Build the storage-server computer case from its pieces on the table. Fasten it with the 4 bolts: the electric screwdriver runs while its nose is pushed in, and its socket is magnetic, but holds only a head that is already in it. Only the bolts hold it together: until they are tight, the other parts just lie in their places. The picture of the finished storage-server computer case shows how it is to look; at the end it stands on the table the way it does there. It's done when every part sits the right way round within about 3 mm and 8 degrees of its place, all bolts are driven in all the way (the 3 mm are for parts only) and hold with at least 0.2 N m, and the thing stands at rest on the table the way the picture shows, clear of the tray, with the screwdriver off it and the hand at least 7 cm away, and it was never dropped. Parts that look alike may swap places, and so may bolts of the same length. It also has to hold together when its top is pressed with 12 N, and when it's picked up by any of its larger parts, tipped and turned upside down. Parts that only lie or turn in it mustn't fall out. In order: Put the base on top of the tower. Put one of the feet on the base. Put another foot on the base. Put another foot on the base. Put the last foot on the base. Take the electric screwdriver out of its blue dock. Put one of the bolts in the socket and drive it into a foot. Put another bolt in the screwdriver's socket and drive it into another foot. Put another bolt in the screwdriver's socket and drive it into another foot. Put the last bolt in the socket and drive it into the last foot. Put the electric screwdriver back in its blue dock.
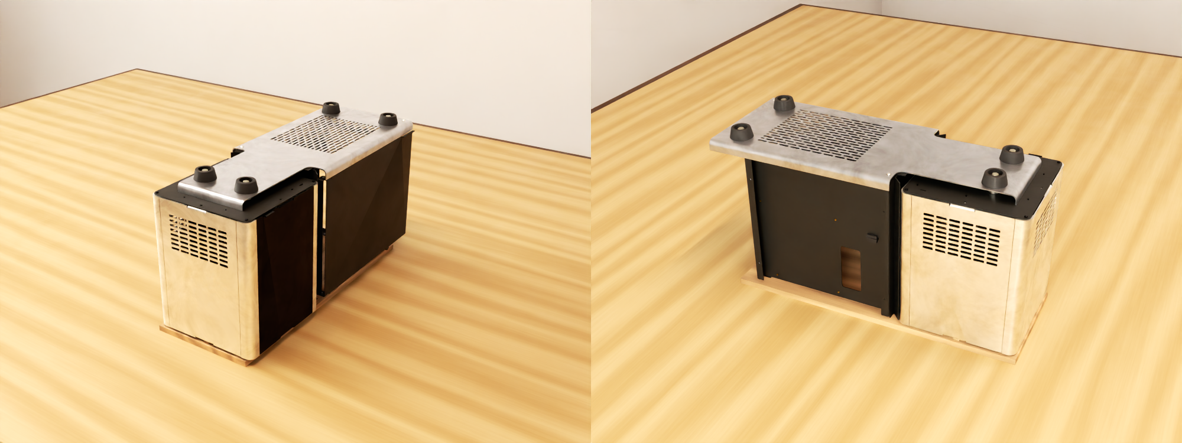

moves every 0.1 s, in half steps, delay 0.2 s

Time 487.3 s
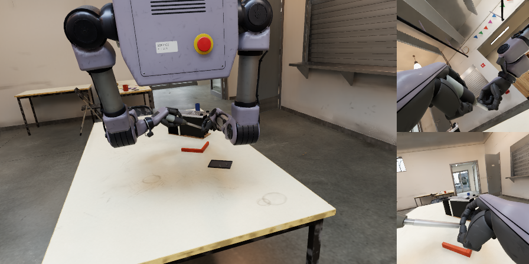C520 R498610569429558539524468592000t516540608i521551609m505544566r488542558l473539553e533575449 L469591553578545545459589483025t515480624i522439625m505442625r488457556l472460551e430570453

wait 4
Ri500498498
R499498498t501502499
Rm500500501r500500501
Ri500498499l500500501
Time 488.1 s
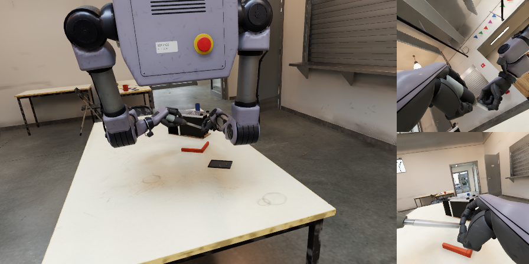C520 R498610569429558539524468592000t516540608i521551609m505544566r488542558l473539553e533575449 L469591553578545545459589483025t515480624i522439625m505442625r488457556l472460551e430570453

R501502502m500500502r500499502
R504502502
R507504505l500499501
R509506508t500502499r500500501
